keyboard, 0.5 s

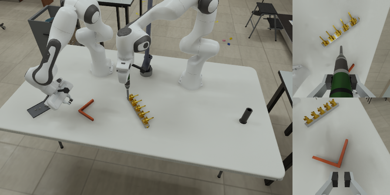R -459 953 881, 72 68 -13, -29 13 -95, 12. L -96 768 902, -1 100 0, -16 0 -99, 31. Camera 1075, 1 72 70, 100 -2 0

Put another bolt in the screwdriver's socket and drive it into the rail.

R> a112 f21 w14 i7 e5 j18 L> d48 f61 w23 x31
